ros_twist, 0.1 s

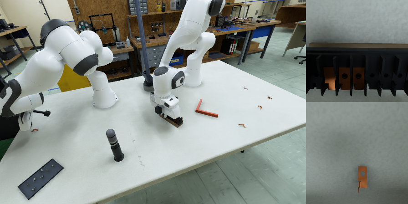R 185 -796 811, 5 -27 -96, 98 18 0, 14. L 404 -31 807, -1 4 -100, 91 40 0, 0. Camera 993 -254 1360, -78 21 -59, 31 95 -7

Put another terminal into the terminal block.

right_twist: {linear: {x: 0.013, y: -0.015, z: -0.050}, angular: {x: 0.00, y: 0.00, z: -0.09}}
right_gripper: {position: 0.014}
left_twist: {linear: {x: 0.000, y: 0.000, z: 0.000}, angular: {x: 0.00, y: 0.00, z: 0.00}}
left_gripper: {position: 0.000}
